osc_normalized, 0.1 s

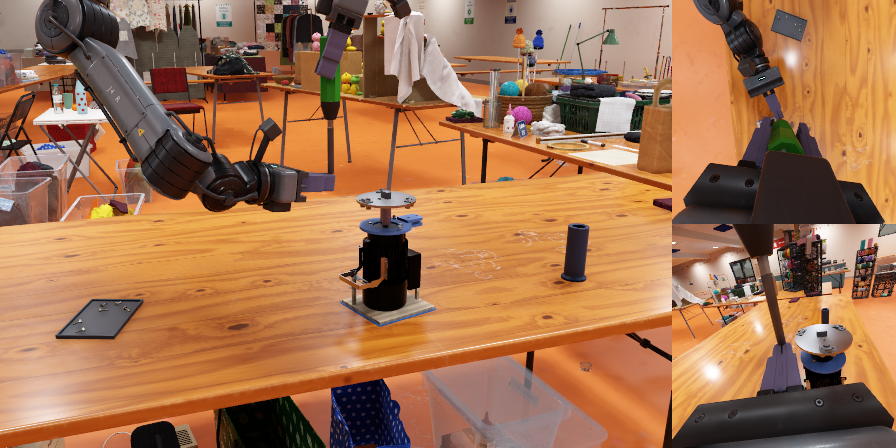R 257 -15 987, -8 99 -15, 100 8 1, 1. L 253 -10 1173, -16 -30 -94, -88 48 0, 37. Base. Camera 1160 -602 1236, -79 53 -29, 56 83 -1

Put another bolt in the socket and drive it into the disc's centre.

[0.000, 0.000, -0.002, 0.000, 0.000, 0.000, 0.69, 0.000, 0.000, 0.000, 0.000, 0.000, 0.000, 1.00, 0.000, 0.000, 0.000]
